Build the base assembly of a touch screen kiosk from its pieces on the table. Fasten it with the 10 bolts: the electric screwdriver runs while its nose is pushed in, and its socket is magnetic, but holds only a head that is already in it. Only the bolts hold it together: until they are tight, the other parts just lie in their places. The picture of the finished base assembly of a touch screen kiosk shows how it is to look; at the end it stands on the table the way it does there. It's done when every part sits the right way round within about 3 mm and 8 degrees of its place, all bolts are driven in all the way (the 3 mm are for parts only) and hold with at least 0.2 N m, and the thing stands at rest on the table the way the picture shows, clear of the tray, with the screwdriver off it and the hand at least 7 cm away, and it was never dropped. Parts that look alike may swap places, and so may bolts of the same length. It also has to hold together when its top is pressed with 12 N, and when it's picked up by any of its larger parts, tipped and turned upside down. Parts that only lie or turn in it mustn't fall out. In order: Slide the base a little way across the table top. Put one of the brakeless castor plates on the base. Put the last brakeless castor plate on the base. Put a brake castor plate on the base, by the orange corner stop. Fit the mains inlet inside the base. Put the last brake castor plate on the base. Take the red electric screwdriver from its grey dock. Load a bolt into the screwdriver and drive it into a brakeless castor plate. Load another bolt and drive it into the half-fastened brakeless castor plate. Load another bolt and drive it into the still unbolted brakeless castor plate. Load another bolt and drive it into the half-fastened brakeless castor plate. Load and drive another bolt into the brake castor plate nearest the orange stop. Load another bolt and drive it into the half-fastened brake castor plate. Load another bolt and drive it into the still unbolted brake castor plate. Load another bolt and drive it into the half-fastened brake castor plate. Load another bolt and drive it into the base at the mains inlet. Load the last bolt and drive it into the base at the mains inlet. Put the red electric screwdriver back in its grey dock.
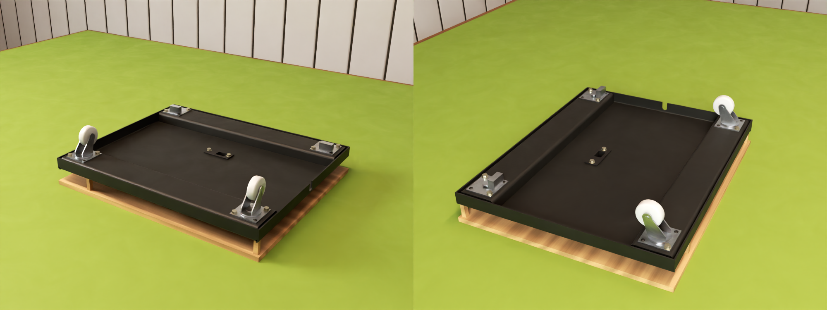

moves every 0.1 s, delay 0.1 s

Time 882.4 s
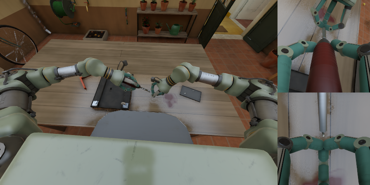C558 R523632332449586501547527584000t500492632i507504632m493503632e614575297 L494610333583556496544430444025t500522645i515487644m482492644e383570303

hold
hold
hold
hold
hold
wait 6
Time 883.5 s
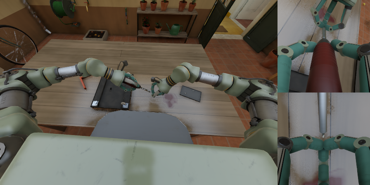C558 R523632332449586501547527584000t500492632i507504632m493503632e614575297 L494610333583556496544430444025t500522645i515487644m481492644e383571303

hold
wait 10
Lm528513481
hold
hold
Li476519481
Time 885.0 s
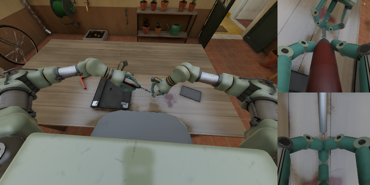C558 R523632332449586501547527584000t500492632i507504632m493503632e614575297 L494610333583556496544430444025t500522645i515487644m482492644e383570303

hold
hold
hold
hold
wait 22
Li476518481
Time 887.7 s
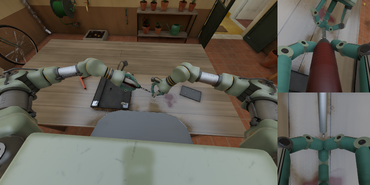C558 R523632332449586501547527584000t500492632i507504632m493503632e614575297 L494610333583556496544430444025t500522645i515487644m482492644e383570303

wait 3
Lm528514481
hold
L498497498
L495495498501500501500
R503499500498504499500 L484492498502501505500
R508500501494511499500 L472490498504503510500
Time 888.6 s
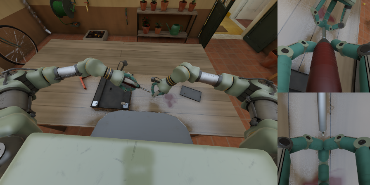C558 R523632332449586501547527584000t500492632i507504632m493503632e614575297 L493609333583556496545431443025t500522645i515487644m482492644e383570302

R516500503489520497500t500504498i494497496m506497496 L458489496506505518500
R524502505484529496500t500505497i493496495m507496495 L448488494508508524500
R529502506481536495500t500504498i494497496m506497496 L442488491509510529500
R532504507479541495500t500505497i493496495m507496495 L438489489509511532500
R534504507479542495500t500504498i494497496m506497496 L438488488508512533500
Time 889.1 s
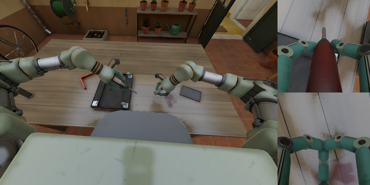C558 R531633334454589501573538557000t500492632i507504632m493503632e616575295 L474606331563578496556451433025t500522645i515487644m482492644e376558299

R534503507479543495500t500502499i497498498m503499498 L440487487507513534500
R535503507480543494500t500499500i501501500m499501500 L441486488506513534500
R534503506481543494500 L442487488505514534500e501462499
R534503506482544494500t500497500i502501500m497502500 L441490490504514533500
R533503506483544494500t500499500i501500500m499501500 L441494490502514532500
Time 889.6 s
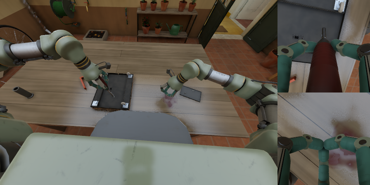C558 R545635337462592500592538492002t500491632i508505632m492504633e620574291 L448603326521598497557485419025t500522645i515487644m482492644e373542296

R532503506484545494500t500498500i502501500m498501500 L447500491501512529500
R532503507484545494500i501501500 L458507492500510524500
R532504506485545494500i502501500m498501500 L473511494500507517500
R532505506486545494500i501501500 L485511496
R532505505487545494500t500499500i501501500 L494507498
